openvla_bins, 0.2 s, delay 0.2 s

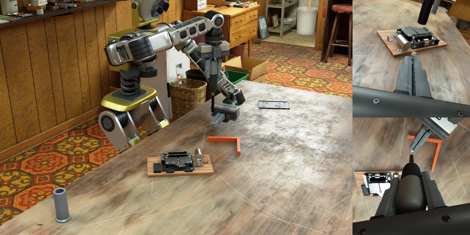R 141 -167 1830, 2 91 40, 96 -12 24, 32. L 154 25 1926, -52 53 -67, -85 -19 50, 2. Base. Camera 853, -2 -92 -38

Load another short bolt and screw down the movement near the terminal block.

128 128 128 128 128 128 0 128 128 128 128 128 128 0 128 128 128
